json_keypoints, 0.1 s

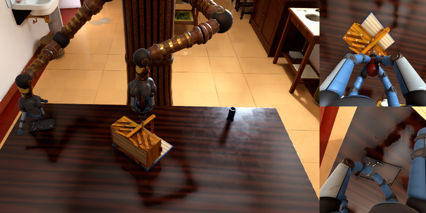R 508 -701 812, -1 -8 -100, 22 97 -8, 10, tips 0 -15 163, 144 0 159, 0 15 163, -146 0 158. L 711 -19 1087, 1 -3 -100, -78 63 -3, 28, tips 0 23 178, 22 0 178, 1 -24 178, -24 -1 177. Base. Camera 1720 48 1982, -75 2 -66, 1 100 2
{"right": {"points": [509.5, -691.8, 931.8, 504.6, -715.9, 813.4, 511.0, -686.6, 811.0], "thumb": [0.0, -14.9, 162.8], "index": [144.0, 0.0, 159.5], "middle": [-0.5, 14.7, 162.8], "ring": [-145.9, 0.0, 157.6]}, "left": {"points": [709.8, -14.3, 1206.9, 692.6, -3.4, 1086.3, 729.7, -33.6, 1087.7], "thumb": [0.0, 23.2, 177.5], "index": [22.5, 0.0, 177.5], "middle": [1.2, -24.2, 178.0], "ring": [-24.0, -0.7, 177.4]}, "base": [0.0, 0.0, 0.000]}

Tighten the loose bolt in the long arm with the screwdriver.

{"right": {"points": [509.7, -691.8, 931.7, 504.7, -715.8, 813.3, 511.2, -686.5, 810.9], "thumb": [0.0, -15.0, 162.8], "index": [146.4, 0.0, 157.8], "middle": [-0.4, 15.1, 162.8], "ring": [-145.5, 0.0, 157.9]}, "left": {"points": [710.2, -13.7, 1207.0, 699.2, -7.2, 1086.6, 724.5, -27.7, 1087.6], "thumb": [2.0, -4.8, 159.4], "index": [-14.5, 2.0, 151.5], "middle": [1.9, 17.9, 147.7], "ring": [14.0, -1.8, 151.4]}, "base": [0.1, 0.1, 0.000]}
